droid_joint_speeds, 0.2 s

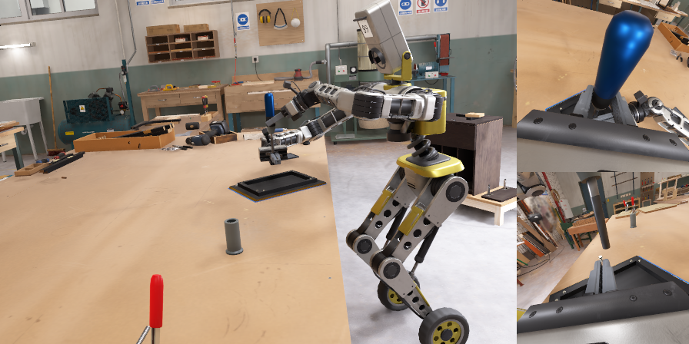R joints 52 34 -58 76 -40 53 -85, 528 -30 101, 8 99 -12, 100 -8 0, 2. L joints 99 25 -86 107 -133 63 66, 541 -33 254, 77 -40 -50, -46 -89 0, 34. Torso joints 291. Base. Camera 937 1622 521, -19 -95 -26, -97 22 -8

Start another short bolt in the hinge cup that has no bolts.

[0.00, 0.00, 0.00, 0.00, 0.00, 0.00, 0.00, 0.96, 0.03, 0.06, 0.04, 0.27, -0.07, 0.28, 0.23, 0.78, 0.000, 0.000, 0.000, 0.00]
